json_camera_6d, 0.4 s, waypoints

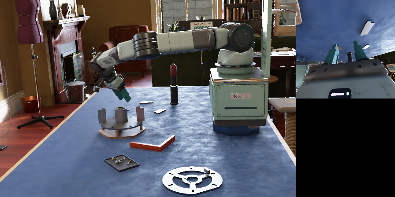R -114 -4 1803, 46 72 52, -62 -16 77, 48. Camera 528, -5 -97 -25
{"arm": {"position": [-0.114, -0.004, 1.803], "rotation": [-0.632, 0.678, -0.375, -0.624, -0.157, 0.766], "gripper": 0.048}}

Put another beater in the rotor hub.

{"arm": {"position": [-0.154, 0.022, 1.903], "rotation": [-0.799, 0.544, -0.255, -0.419, -0.201, 0.885], "gripper": 0.048}}
